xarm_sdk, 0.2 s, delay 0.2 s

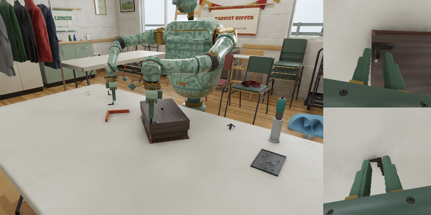R 429 -363 44, -1 -1 -100, 58 82 -1, 19. L 637 182 142, 1 -5 -100, -73 -68 3, 20. Base. Camera 1265 789 515, -70 -61 -36, -65 76 -1
right.set_servo_cartesian([429.1, -362.8, 44.3, -179.4, 0.0, 144.7])
right.set_gripper_position(149)
left.set_servo_cartesian([637.2, 182.2, 142.5, 178.4, -2.7, -47.1])
left.set_gripper_position(155)
base.move(0.0, 0.0, 0.0)

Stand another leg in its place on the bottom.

right.set_servo_cartesian([431.0, -362.5, 24.3, -179.9, 0.1, 144.8])
left.set_servo_cartesian([640.0, 184.7, 191.5, 178.3, -2.7, -47.1])
base.move(0.0, -0.2, 0.0)
